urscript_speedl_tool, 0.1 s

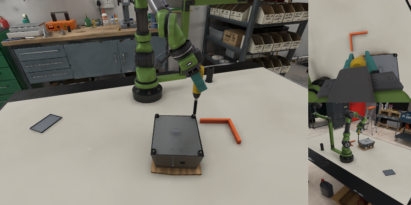R 145 274 510, 51 86 0, 1 0 -100, 35. Camera 505, -2 56 83, 100 4 0

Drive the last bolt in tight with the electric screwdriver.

speedl(in_tool([-0.002, 0.009, 0.004, 0.00, 0.00, 0.00]), a=5)
rq_move(255)
